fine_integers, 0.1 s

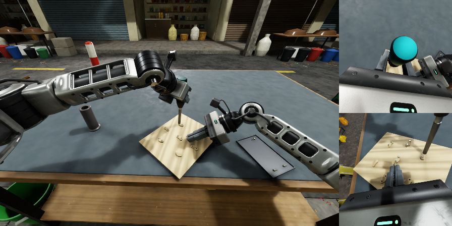R 449 -58 22, 0 82 -57, 100 0 0, 2. L 540 -21 136, 59 -41 -70, -57 -82 0, 35. Base. Camera 126 4 379, 80 4 -60, 5 -100 0
44887,-5793,2223,-16357,-16446,-8595,238,54043,-2096,13588,25790,-8126,10832,3458,0,0,0

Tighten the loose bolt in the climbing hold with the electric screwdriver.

44890,-5782,1739,-16425,-16487,-8487,517,54057,-2136,13122,25788,-8124,10706,0,-11,-1,-1
